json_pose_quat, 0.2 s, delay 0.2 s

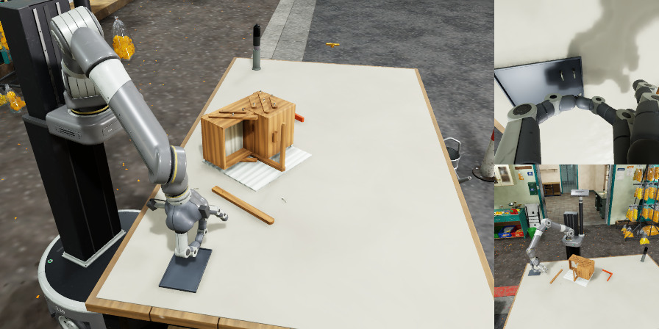R 642 -241 38, 11 19 -98, -13 98 17, 0, tips 0 -13 158, 30 106 171, 0 8 159, -30 106 170. Base. Camera 1168 -934 855, -40 73 -55, 88 48 0
{"arm": {"position": [0.642, -0.241, 0.038], "rotation": [0.059, -0.060, 0.992, 0.090], "gripper": 0.000, "thumb": [0.000, -0.013, 0.158], "index": [0.030, 0.106, 0.171], "middle": [0.000, 0.008, 0.159], "ring": [-0.030, 0.106, 0.170]}, "base": [0.000, 0.000, 0.000]}

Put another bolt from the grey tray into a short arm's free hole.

{"arm": {"position": [0.637, -0.219, 0.061], "rotation": [0.056, -0.061, 0.994, 0.076], "thumb": [0.000, -0.012, 0.157], "index": [0.030, 0.110, 0.168], "middle": [0.000, 0.007, 0.158], "ring": [-0.030, 0.111, 0.167]}}
